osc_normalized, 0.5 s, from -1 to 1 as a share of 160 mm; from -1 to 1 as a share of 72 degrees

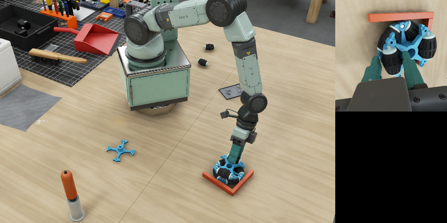R 436 188 53, 26 -30 -92, 62 -67 40, 40. Camera 1254 -290 1082, -72 20 -66, 27 96 0

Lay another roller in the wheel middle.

[-0.027, 0.029, 0.195, 0.000, 0.000, 0.000, 0.16]
